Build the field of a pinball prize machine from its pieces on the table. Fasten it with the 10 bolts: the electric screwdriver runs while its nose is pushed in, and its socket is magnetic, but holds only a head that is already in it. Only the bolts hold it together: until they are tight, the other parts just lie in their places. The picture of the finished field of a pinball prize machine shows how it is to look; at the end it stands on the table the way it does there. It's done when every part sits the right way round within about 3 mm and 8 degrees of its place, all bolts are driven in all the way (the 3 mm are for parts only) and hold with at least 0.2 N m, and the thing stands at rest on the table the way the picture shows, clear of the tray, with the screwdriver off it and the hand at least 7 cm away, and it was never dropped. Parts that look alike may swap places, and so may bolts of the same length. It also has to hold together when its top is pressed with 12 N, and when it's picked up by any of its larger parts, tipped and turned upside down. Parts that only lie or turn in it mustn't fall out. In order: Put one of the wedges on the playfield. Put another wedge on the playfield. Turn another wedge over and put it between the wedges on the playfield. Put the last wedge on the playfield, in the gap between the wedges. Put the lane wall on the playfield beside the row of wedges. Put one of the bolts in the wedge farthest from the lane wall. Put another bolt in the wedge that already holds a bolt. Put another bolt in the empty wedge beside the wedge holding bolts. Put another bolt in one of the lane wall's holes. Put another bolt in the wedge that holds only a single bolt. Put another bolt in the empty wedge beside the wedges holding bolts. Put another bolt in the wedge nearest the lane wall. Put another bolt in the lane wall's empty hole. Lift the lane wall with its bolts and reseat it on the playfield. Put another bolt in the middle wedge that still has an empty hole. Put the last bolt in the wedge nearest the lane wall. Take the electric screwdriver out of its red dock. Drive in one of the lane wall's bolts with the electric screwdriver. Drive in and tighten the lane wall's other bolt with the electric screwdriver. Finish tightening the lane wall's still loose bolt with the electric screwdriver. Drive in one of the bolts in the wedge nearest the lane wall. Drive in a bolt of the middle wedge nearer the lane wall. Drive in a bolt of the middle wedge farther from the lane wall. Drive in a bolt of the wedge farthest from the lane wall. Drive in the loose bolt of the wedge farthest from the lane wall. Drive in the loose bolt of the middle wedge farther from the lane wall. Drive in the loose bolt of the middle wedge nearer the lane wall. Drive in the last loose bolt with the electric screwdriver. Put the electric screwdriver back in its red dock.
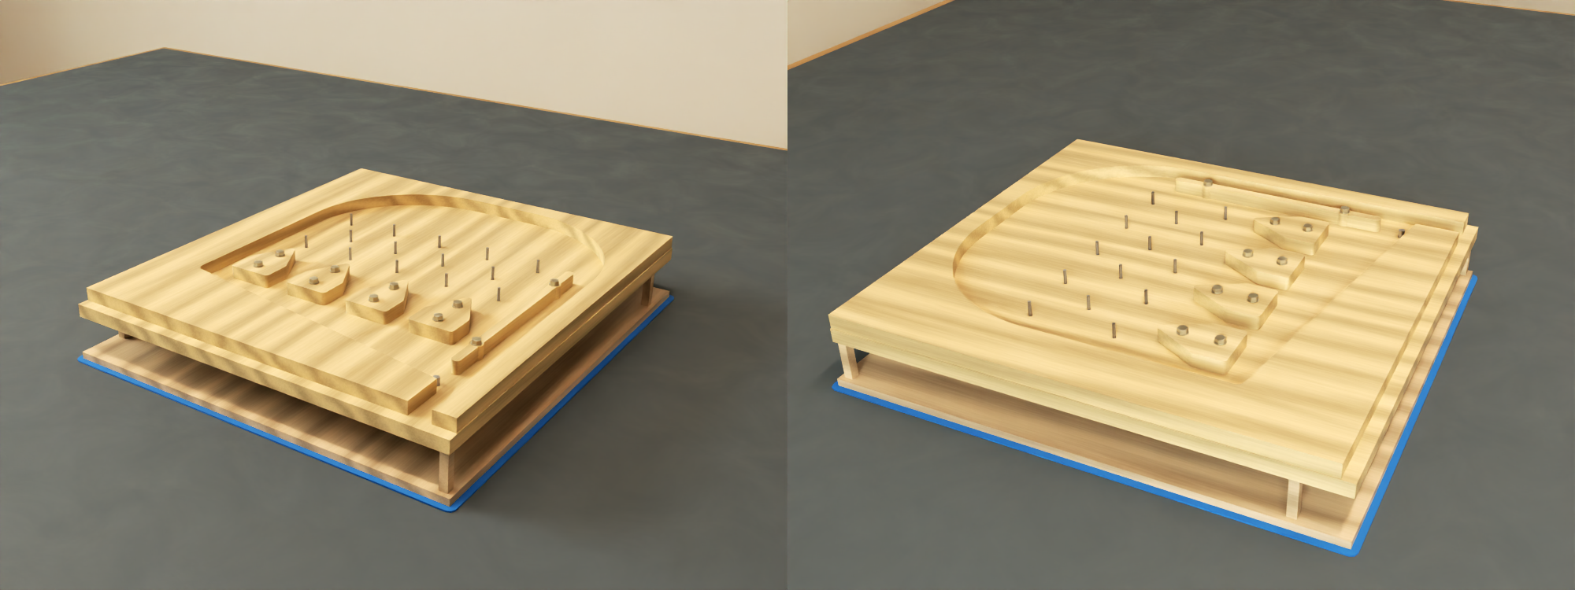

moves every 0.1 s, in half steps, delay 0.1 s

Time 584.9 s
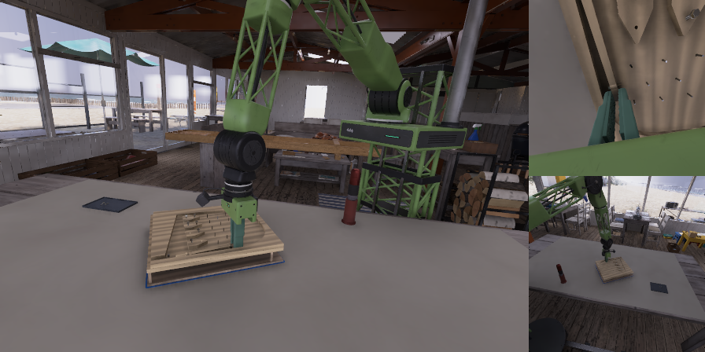C516 R488590390500600499456500590008e515417418

hold
hold
hold
hold
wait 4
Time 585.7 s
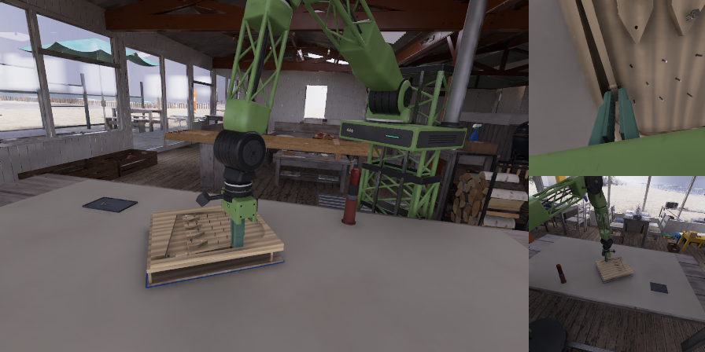C516 R488590390500600499456500590008e515417418

hold
hold
hold
hold
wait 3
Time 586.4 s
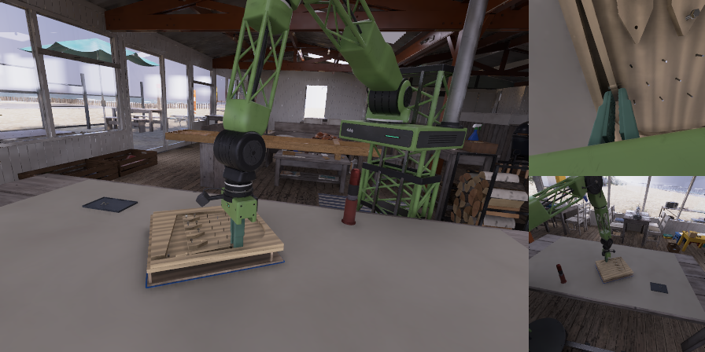C516 R488590390500600499456500590008e515417418

hold
hold
hold
hold
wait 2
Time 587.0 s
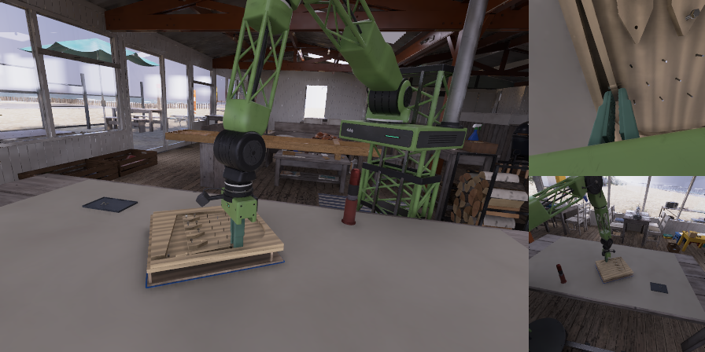C516 R488590390500600499456500590008e515417418

hold
hold
hold
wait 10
R500498500
